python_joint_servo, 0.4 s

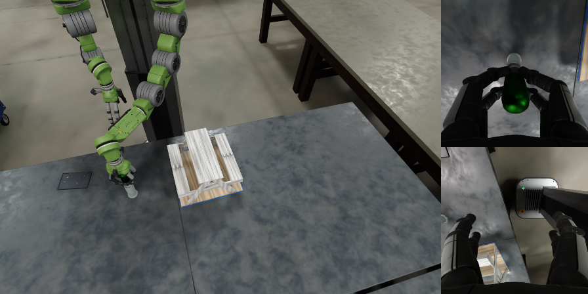R joints -29 -65 67 115 110 161 -43, 236 -107 983, 0 2 -100, -100 -3 0, 126, tips 19 -74 147, 18 74 147, -18 73 147, -18 -74 147. L joints -23 30 25 40 39 -117 -28, 590 -17 892, 0 0 -100, 0 100 0, 11, tips 19 13 143, 18 -14 143, -18 -13 143, -18 13 143. Torso joints 777. Base. Camera 1208 404 1909, -62 1 -78, 0 100 0
right.servo_j([-0.514, -1.134, 1.174, 2.013, 1.917, 2.801, -0.748])
right.gripper.move(0.126)
right.move_thumb(0.019, -0.074, 0.147)
right.move_index(0.018, 0.074, 0.147)
right.move_middle(-0.018, 0.073, 0.147)
right.move_ring(-0.018, -0.074, 0.147)
left.servo_j([-0.398, 0.528, 0.441, 0.694, 0.685, -2.039, -0.485])
left.gripper.move(0.011)
left.move_thumb(0.019, 0.013, 0.143)
left.move_index(0.018, -0.014, 0.143)
left.move_middle(-0.018, -0.013, 0.143)
left.move_ring(-0.018, 0.013, 0.143)
torso.move(0.777)
base.move(0.000, 0.000, 0.000)

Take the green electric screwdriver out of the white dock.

right.servo_j([-0.377, -0.975, 1.167, 1.859, 1.925, 2.798, -0.724])
right.gripper.move(0.103)
right.move_thumb(0.019, -0.059, 0.146)
right.move_index(0.018, 0.057, 0.147)
right.move_middle(-0.018, 0.058, 0.147)
right.move_ring(-0.018, -0.058, 0.147)
left.servo_j([-0.402, 0.497, 0.531, 0.706, 0.741, -2.146, -0.421])
left.gripper.move(0.000)
left.move_thumb(0.018, -0.004, 0.134)
left.move_index(0.018, 0.015, 0.128)
left.move_middle(-0.018, 0.013, 0.128)
left.move_ring(-0.018, -0.015, 0.127)
